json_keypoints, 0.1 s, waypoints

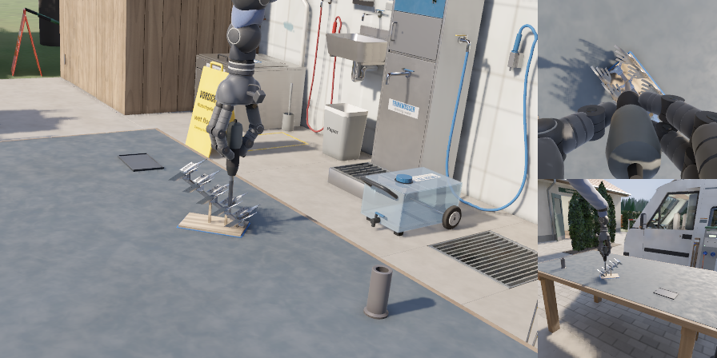R 827 -593 200, 2 0 -100, 100 4 2, 19, tips 0 -21 176, 15 21 178, -15 19 178. Base. Camera 1628 721 657, -54 -78 -32, -84 54 8
{"arm": {"points": [825.0, -593.4, 319.9, 807.8, -593.9, 199.5, 846.9, -592.2, 200.3], "thumb": [0.0, -21.5, 176.3], "index": [15.2, 21.0, 177.7], "middle": [-15.2, 19.5, 177.7]}, "base": [0.0, 0.0, 0.000]}

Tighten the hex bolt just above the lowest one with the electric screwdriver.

{"arm": {"points": [825.3, -593.0, 319.9, 815.4, -593.3, 199.7, 839.8, -592.2, 200.2], "thumb": [0.0, -1.1, 168.1], "index": [15.2, 5.0, 171.7], "middle": [-15.2, 2.6, 170.8]}, "base": [-0.2, -0.3, 0.000]}
